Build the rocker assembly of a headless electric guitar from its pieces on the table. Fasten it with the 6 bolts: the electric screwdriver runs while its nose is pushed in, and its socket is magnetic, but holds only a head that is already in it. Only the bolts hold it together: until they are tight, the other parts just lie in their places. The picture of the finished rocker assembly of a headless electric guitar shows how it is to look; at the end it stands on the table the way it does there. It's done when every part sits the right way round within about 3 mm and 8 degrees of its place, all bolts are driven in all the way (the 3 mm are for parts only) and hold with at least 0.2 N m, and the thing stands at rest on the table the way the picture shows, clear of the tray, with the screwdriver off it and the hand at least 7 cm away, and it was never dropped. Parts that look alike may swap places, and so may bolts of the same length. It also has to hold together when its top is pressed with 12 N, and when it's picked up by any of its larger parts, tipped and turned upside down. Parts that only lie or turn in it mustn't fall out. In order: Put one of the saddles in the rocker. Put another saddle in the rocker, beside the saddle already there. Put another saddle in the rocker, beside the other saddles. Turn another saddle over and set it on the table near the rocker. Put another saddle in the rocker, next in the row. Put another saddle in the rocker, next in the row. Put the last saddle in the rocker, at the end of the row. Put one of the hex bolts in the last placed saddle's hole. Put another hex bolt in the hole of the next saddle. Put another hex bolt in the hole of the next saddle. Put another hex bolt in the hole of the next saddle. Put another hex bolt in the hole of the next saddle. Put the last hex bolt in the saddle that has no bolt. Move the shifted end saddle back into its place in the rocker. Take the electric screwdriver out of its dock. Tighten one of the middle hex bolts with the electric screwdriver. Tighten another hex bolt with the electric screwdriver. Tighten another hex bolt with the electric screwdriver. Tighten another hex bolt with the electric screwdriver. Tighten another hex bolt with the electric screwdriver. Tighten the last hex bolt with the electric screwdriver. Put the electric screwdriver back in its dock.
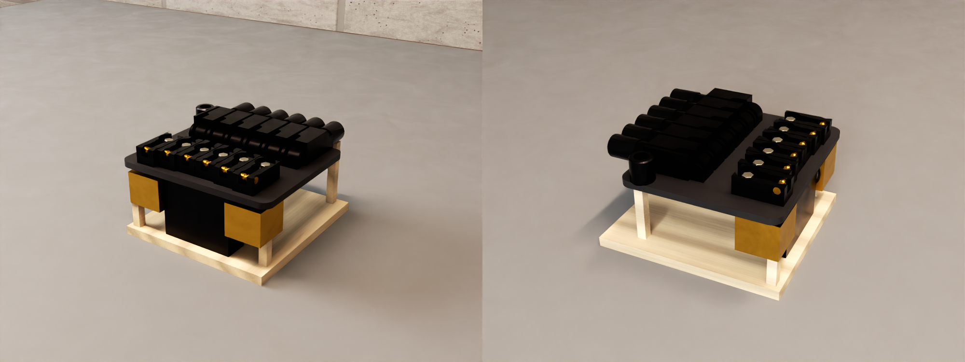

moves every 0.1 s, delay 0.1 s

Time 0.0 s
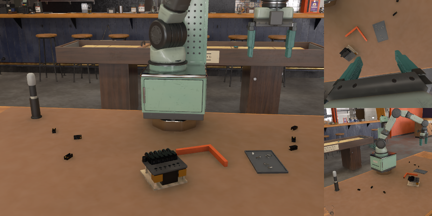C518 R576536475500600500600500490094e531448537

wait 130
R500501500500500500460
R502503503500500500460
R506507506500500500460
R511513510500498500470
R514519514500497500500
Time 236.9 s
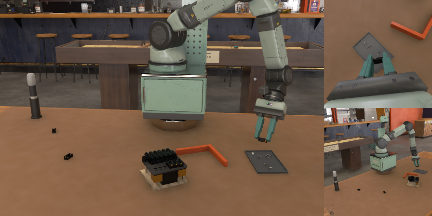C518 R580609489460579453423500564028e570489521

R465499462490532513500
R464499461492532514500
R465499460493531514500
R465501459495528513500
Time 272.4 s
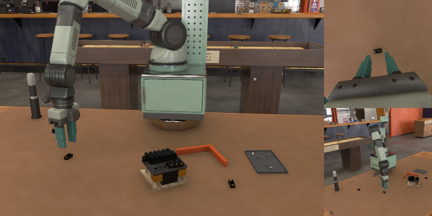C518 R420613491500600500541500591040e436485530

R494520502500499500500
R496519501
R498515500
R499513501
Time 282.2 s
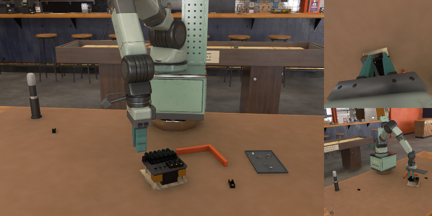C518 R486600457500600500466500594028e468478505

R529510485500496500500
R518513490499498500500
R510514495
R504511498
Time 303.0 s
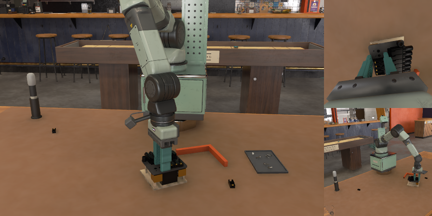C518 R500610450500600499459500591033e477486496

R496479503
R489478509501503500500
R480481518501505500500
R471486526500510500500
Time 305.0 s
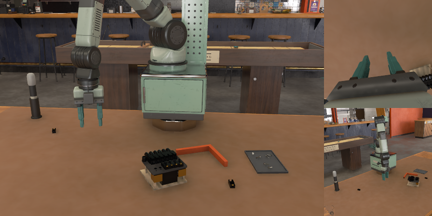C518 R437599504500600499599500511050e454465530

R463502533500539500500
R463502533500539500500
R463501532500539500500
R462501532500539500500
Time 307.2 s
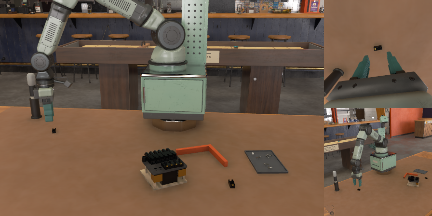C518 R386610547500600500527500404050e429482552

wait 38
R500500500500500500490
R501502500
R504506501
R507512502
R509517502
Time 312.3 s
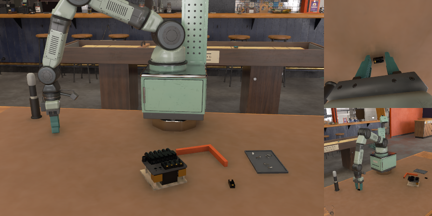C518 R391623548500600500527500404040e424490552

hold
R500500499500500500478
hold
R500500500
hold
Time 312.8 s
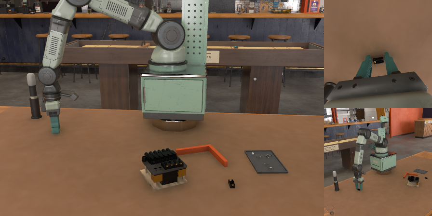C518 R391623548500600500527500404028e424490552

hold
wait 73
R500496500
R500491500
R502484498
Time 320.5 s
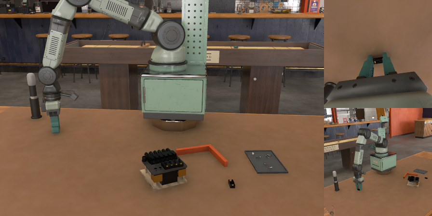C518 R391623548500600500527500404028e424490552

R505479495500499500500
R512476487500496500500
R522478479500492500500
R531482470500487500500
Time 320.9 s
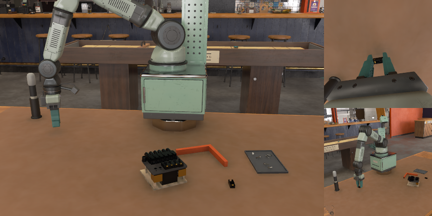C518 R393615546500600500529500404028e429483551

R536486465500481500500
R537489464500474500500
R537492464500468500500
R536493465500464499500
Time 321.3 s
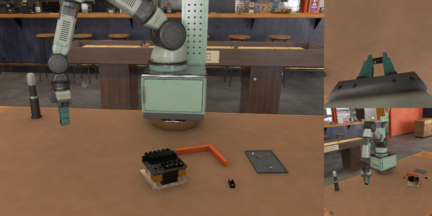C518 R409608531499600500558500418028e439473541

R535494466500462499500
R534495468500462500500
R535495467500461500500
R535495466500460500500
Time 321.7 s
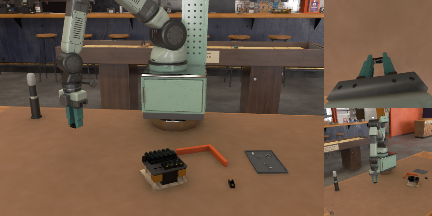C518 R424606517500600500591500460028e446470533

R535496467500461500500
R535496467500461500500
R534496467500461500500
R534495467500460500500
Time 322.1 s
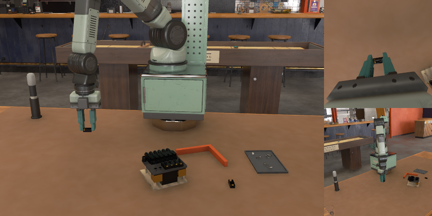C518 R436605505500600500600500508028e452469527

R535494466500460500500
R535494467500461500500
R535495467500460500500
R535496467500460499500
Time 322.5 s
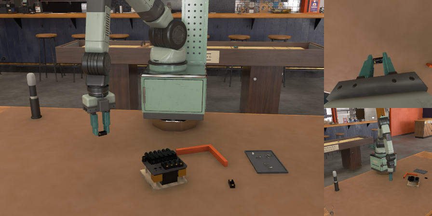C518 R450602491500600500580500560028e460468521

R535496467500461499500
R534496468500461500500
R534496467499461500500
R535496466499462500500
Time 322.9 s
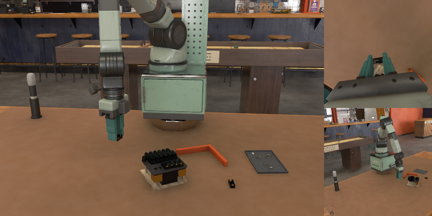C518 R466600477500600500529500596028e465470514

R537496465500463500500
R537497464500467500500
R538499463500472500500
R537501464499478500500
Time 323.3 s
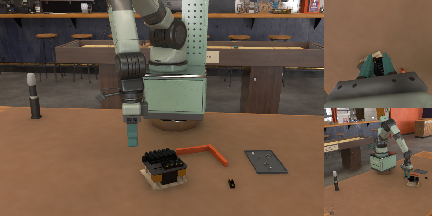C518 R481599462500600500479500598028e468475507

R533504468499485500500
R526509475500491499500
R521514481500495499500
R512515489500498500500
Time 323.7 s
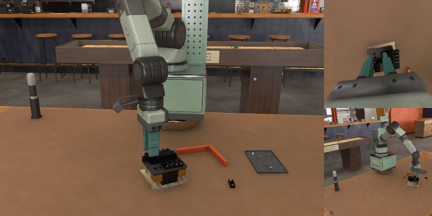C518 R494601450500600500460500592028e473483499

R505513495
R501508499
hold
R500501500
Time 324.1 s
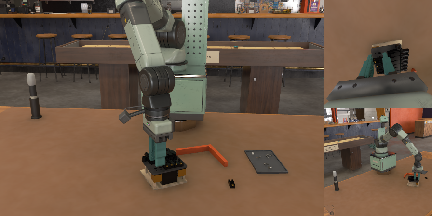C518 R496606448500600500459500591028e474486497

R500500500500499500500
hold
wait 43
R500501500
R500503500
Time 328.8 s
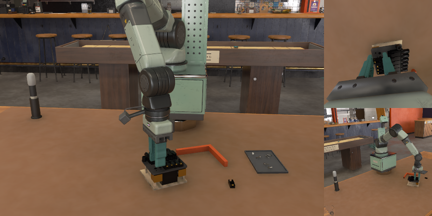C518 R496606448500600500458500591028e474486497

R500505501500501500500
R501507501
R501507501
R501506500
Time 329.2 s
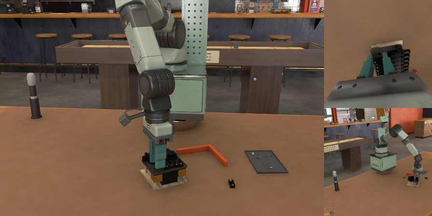C518 R496608448500600500459500591028e474487496

R501504500
R501504500
R500503500
hold
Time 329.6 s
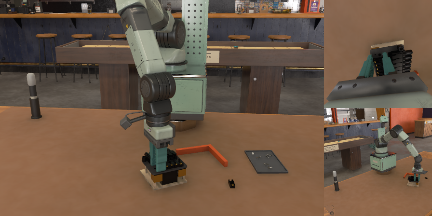C518 R497610448500600500459500591028e475488495

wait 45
R500500500500500500515
R500500500500500500505
hold
hold
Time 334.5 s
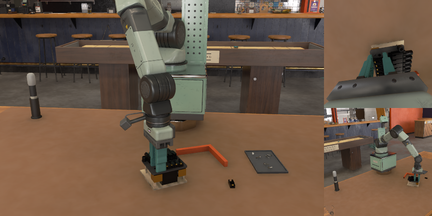C518 R497610448500600500459500591033e475488495

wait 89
R500497500
R500492500500500500511
R502486500
R504480500
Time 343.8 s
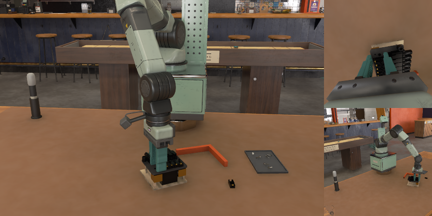C518 R497609449500600500459500591033e475488496

R513480500500502500500
R524484500500503500500
R538490499500506500500
R546494499500510500500
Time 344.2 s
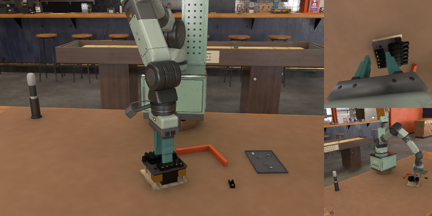C518 R502602448500600500461500592044e478482498

R553497499500513500500
R556501500500514500500
R556504499500514500500
R556506499500514500500
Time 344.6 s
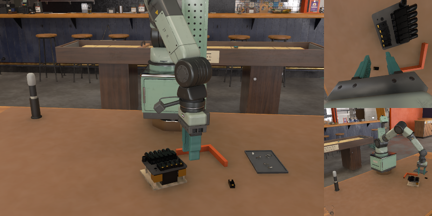C518 R525601448500600500480500598044e497482493

R551508499500512500500e535512491
R546510499500510500500
R535513499500507500500
R527514499
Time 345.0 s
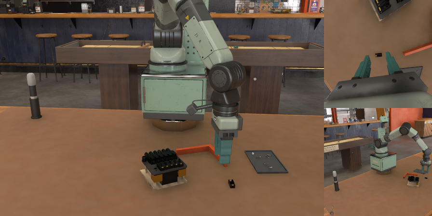C518 R543603448500600500494500600044e507486491

R516514500500501500500
R510512500
R503508500
hold
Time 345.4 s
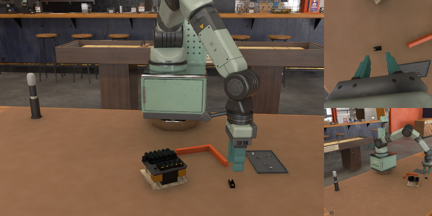C518 R552609448500600500497500600044e514491489

hold
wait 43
R500500500500501500496
R499502500
R497505500
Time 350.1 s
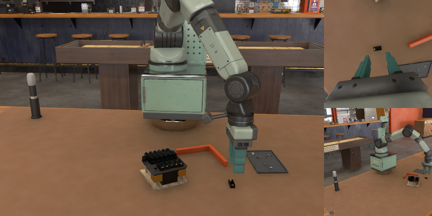C518 R552610448500600500498500600044e514491489

R494510500
R491516500
R491519500
R491520500
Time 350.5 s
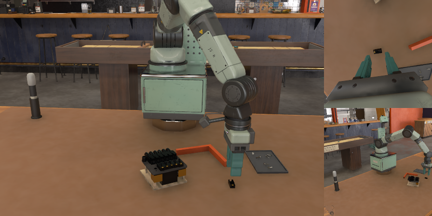C518 R549615448500600500498500600040e513495487

R495518500
R498515499
R500511500
R500507500
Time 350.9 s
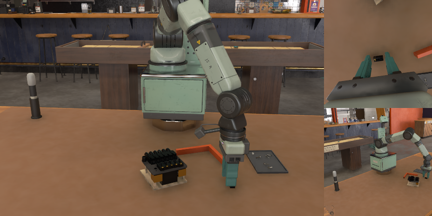C518 R547621448500600500498500600040e514498486

R500504500
hold
hold
R500500500500501500478
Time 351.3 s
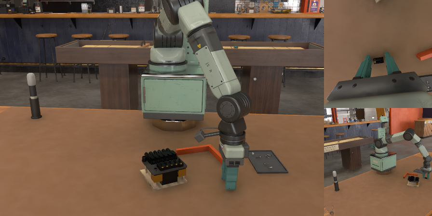C518 R547623448500600500498500600040e514500485

hold
hold
hold
hold
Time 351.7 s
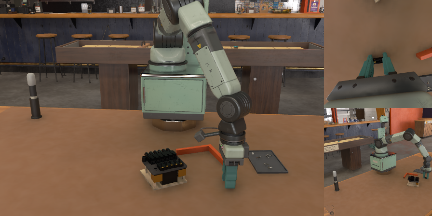C518 R547623448500600500499500600028e514500485

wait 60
R500499500
R500495500
R499488500
R497480498500499500500
R491475496500498500500
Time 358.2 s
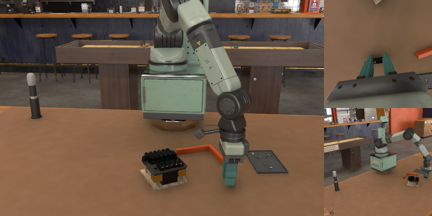C518 R547619448500600500499500600028e513496486

R480474492500496500500
R468475487500494500500
R457479483500491500500
R451483482500488500500
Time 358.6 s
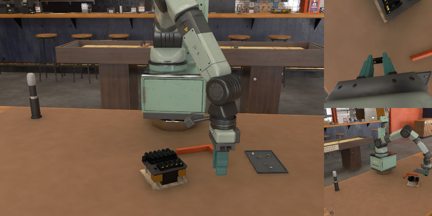C518 R537609444500600500492500600028e506491488

R446486486500486500500
R445486493500486500500
R445486503500486500500
R448487511500487500500
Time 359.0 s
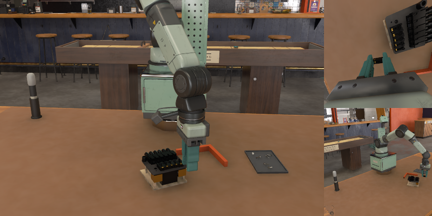C518 R512603439500600499470501596028e485488492

R454491515501490500500
R460496514501492500500
R470506512500495500500
R479512508
